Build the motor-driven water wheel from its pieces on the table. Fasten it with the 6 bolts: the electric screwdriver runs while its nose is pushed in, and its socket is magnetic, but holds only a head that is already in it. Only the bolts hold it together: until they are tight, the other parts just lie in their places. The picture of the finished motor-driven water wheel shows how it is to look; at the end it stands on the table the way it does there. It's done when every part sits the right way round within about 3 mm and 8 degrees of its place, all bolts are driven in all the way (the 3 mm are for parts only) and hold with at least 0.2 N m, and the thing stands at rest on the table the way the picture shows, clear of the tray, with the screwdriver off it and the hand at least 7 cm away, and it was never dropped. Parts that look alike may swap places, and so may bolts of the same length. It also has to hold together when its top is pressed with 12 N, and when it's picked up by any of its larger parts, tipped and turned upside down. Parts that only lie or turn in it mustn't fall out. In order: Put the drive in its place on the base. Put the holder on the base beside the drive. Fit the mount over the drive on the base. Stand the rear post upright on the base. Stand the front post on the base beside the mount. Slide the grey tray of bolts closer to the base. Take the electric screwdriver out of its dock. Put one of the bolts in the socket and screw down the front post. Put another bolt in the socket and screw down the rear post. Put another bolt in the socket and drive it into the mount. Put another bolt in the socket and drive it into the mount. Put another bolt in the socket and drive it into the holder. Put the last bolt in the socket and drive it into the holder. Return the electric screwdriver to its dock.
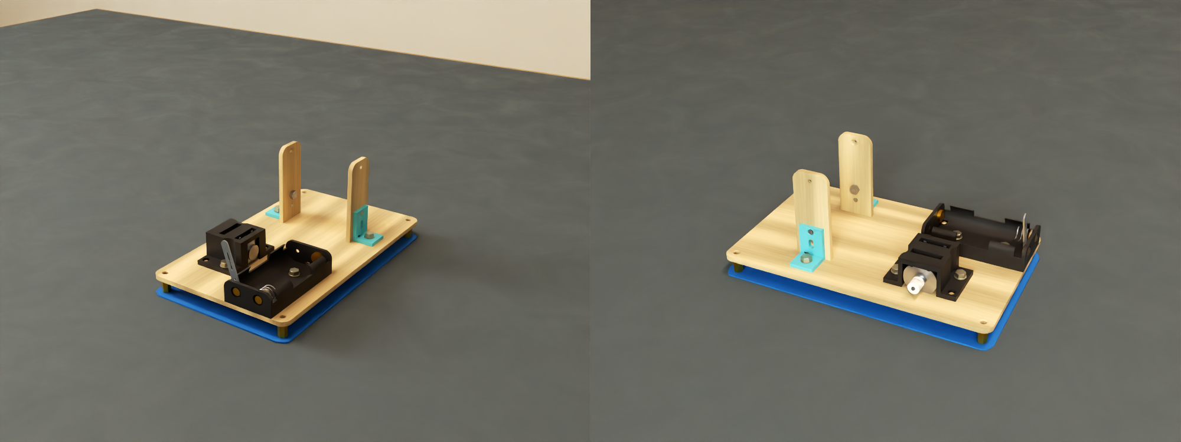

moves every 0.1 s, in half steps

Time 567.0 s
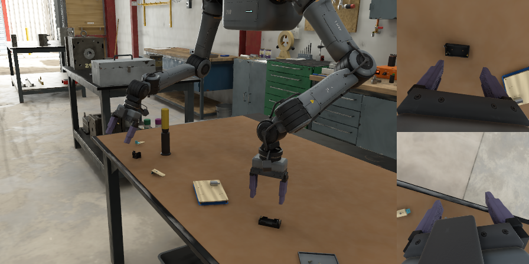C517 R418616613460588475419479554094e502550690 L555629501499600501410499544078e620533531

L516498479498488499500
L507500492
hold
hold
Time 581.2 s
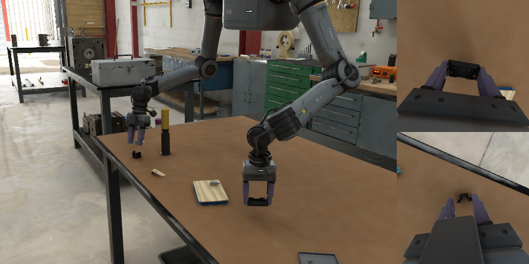C517 R433630634487596477413499548040e511552691 L546634509499600500400499497063e612543543

L442500571500432500500
L442498568500432500500
L440496567500432500500
R500500500 L437496568500432500500
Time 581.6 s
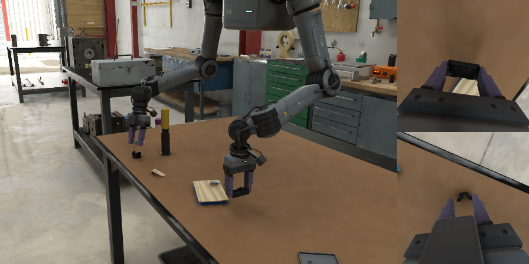C517 R433630634487597477413500549040e511552691 L533633524499600501415500447063e605550559

L439496569498432499500
L442496571498432499500
L442494571500432500500
L442494571500432500500
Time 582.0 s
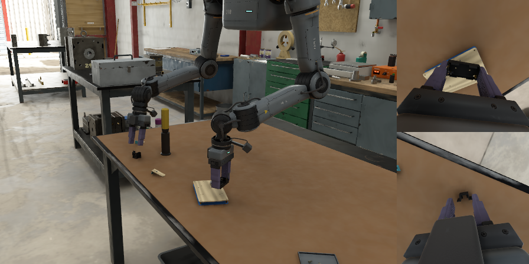C517 R433630634487597477413500549040e511552691 L521633538500600500448500414063e599552568

L446496568500434500500
L448498565500438500500
L452502558500444500500
L464514544499458502500
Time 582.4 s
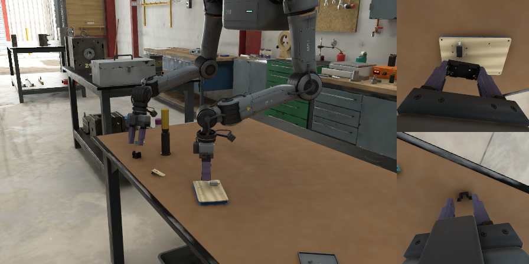C517 R433630634487597478413500549040e511552691 L508632555500600500501500400063e593553570

L478526527499474502500
L491534511
L496532503502498501500
L500522500
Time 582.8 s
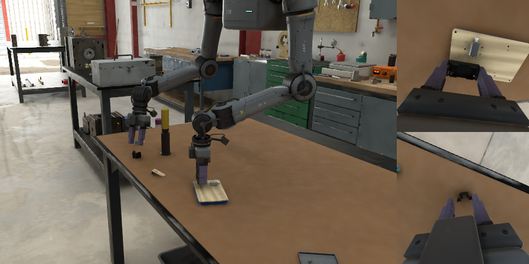C517 R433630634487597477413500549040e511552691 L505638559500600500513500401063e589553570

L500510500
hold
L500500500
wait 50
L500502500
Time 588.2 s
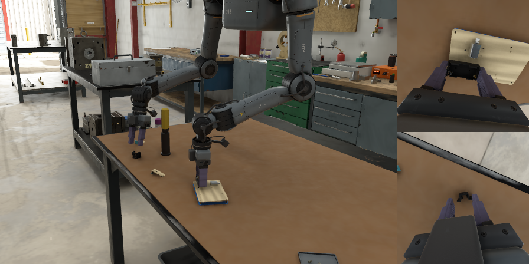C517 R433630634487597477413500549040e511552691 L505640559499600500513500401063e589553570

L498504499
L497506501
L499506502
L500506500
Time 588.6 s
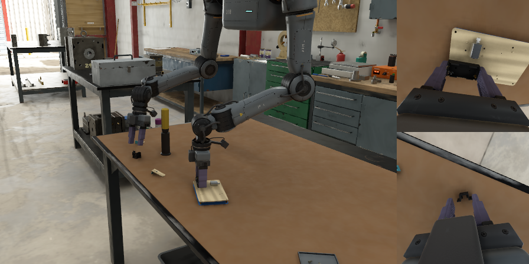C517 R433630634487597477413500549040e511552691 L505641559499600500513500401063e588553570

L501506498
L498504499
hold
L500504500500500500500
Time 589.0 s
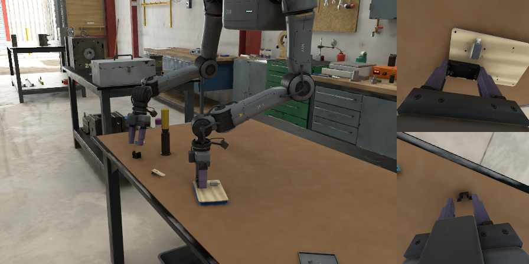C517 R433630634487597477413500549040e511552691 L505642559500600500513500401063e588553570

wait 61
L500502500500500500514
L500502500500500500509
hold
hold
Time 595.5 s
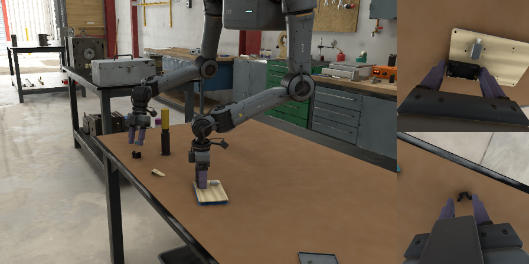C517 R433630634487597477413500549040e511552691 L505642559500600500513500401077e588553570

hold
hold
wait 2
R500502500 L500498500
R498508499 L500490500
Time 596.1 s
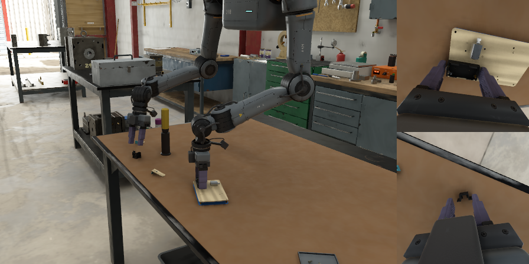C517 R433630634487597477413500549040e511552691 L505642559500600500513500401072e588553570

R496514495 L500478500
R495522493 L500468500
R494528494 L500460500
R494530494 L500458500
